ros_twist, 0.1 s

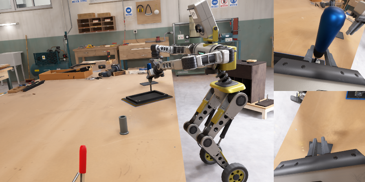R 353 -354 123, 0 0 -100, 86 51 0, 14. L 467 -155 132, 23 -84 -50, -96 -26 0, 34. Base. Camera 937 1622 521, -19 -95 -26, -97 22 -8

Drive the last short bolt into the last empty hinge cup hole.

right_twist: {linear: {x: 0.000, y: 0.000, z: 0.000}, angular: {x: 0.00, y: 0.00, z: 0.00}}
right_gripper: {position: 0.014}
left_twist: {linear: {x: 0.002, y: -0.004, z: -0.011}, angular: {x: 0.00, y: 0.00, z: 0.00}}
left_gripper: {position: 0.024}
cmd_vel: {linear: {x: 0.000, y: 0.000}, angular: {z: 0.00}}
